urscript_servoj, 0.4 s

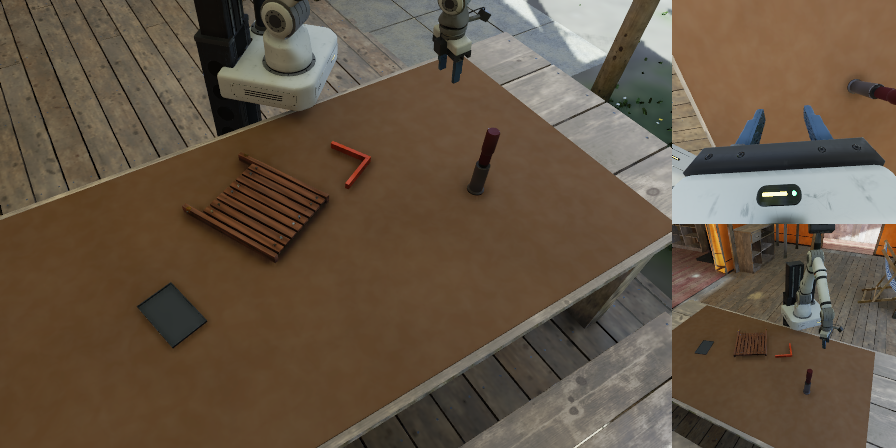R joints 10 19 110 8 46 -56, 550 -65 1003, 9 9 -99, 65 -76 -1, 56. Torso joints 495. Base. Camera 570 -1311 1849, -16 60 -78, 96 27 1
servoj([0.1789, 0.3365, 1.9227, 0.1410, 0.8116, -0.9826])
rq_move(126)
set_torso([0.495])
set_base([0.000, 0.000, 0.0000])

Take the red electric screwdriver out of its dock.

servoj([0.2439, 0.4369, 1.7342, 0.0680, 0.9017, -0.6872])
set_base([0.000, 0.000, -0.0004])
